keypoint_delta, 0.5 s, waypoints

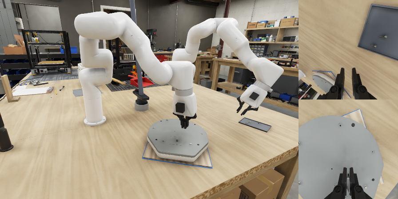R 171 354 667, 13 99 7, 84 -7 -54, 6. L 535 362 839, -45 89 2, 73 38 -57, 17. Camera 456, 1 34 94, 100 -2 0

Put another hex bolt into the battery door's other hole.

R491504493490500485489501505 L512498501511504523501501498
